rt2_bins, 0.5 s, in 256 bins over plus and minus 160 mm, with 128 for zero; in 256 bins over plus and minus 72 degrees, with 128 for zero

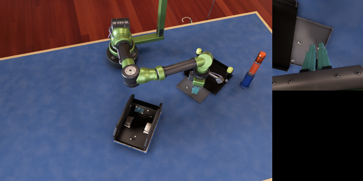R 329 283 42, 0 0 -100, 87 -50 0, 9. Camera 962 -178 1086, -55 15 -82, 26 97 0

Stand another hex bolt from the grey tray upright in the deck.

0 128 130 117 128 128 129 229
